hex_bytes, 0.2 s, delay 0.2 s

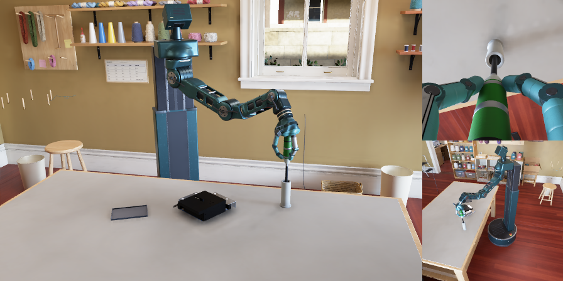R 297 561 1525, 3 100 -2, -45 3 89, 24, tips 0 -20 153, 18 10 152, -18 10 152. Base. Camera 1548, -1 30 95, 100 3 0

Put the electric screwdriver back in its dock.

80180C96D800800800EFD800800800800800800800800800800800800
